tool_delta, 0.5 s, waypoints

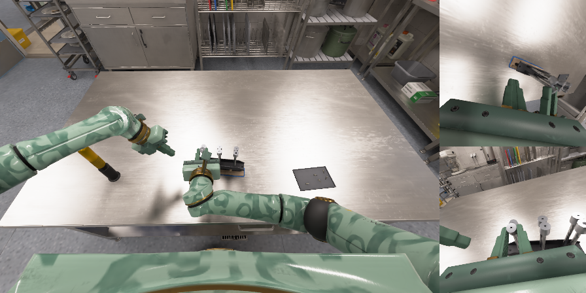R -61 516 339, -6 36 93, 100 1 6, 18. L -177 529 345, 50 86 6, 86 -50 9, 0. Base. Head 0 55. Camera 1432, 0 82 58, 100 0 0

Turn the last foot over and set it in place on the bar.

R494501506500497500482 L502500501500500500501 B500500500
